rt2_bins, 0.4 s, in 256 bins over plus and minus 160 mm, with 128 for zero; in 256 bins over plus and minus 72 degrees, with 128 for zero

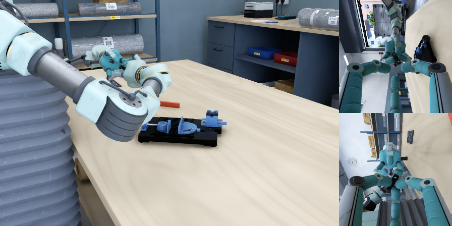R 433 5 176, -6 99 -10, -50 -11 -86, 8, tips 0 -16 133, 6 6 133, -10 6 132. L 437 55 184, 0 -100 1, -50 -1 -87, 23, tips 0 21 133, 16 -10 132, -16 -10 132. Base. Camera 48 -1094 438, 43 84 -34, 89 -46 -1

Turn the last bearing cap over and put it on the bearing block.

0 128 128 128 128 128 128 247 128 128 128 128 128 128 128 127 128 128 128 128 128 128 128 213 128 128 128 128 128 128 127 128 129 128 128 128
